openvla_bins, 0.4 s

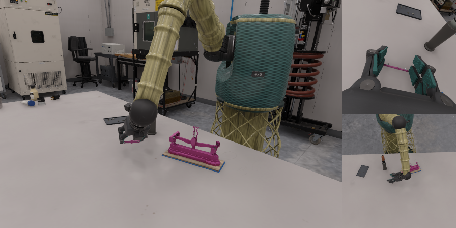R -158 86 888, -32 40 86, 93 -6 37, 67. Camera 429, 3 -95 -32

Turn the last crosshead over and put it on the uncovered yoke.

172 110 92 98 162 179 139
